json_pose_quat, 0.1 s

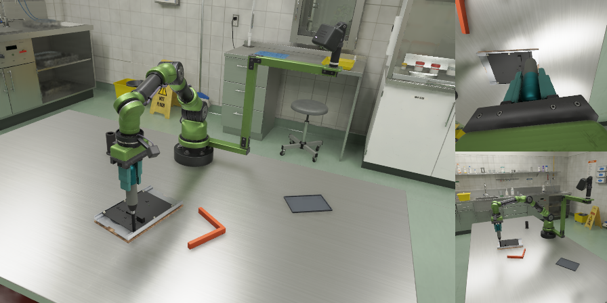R 537 81 189, -1 -5 -100, 100 -8 -1, 31. Camera 1200 601 703, -84 -31 -44, -38 92 7
{"arm": {"position": [0.537, 0.081, 0.189], "rotation": [0.015, 0.733, 0.679, -0.021], "gripper": 0.031}}

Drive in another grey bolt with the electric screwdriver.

{"arm": {"position": [0.538, 0.080, 0.188], "rotation": [0.018, 0.733, 0.679, -0.022], "gripper": 0.000}}
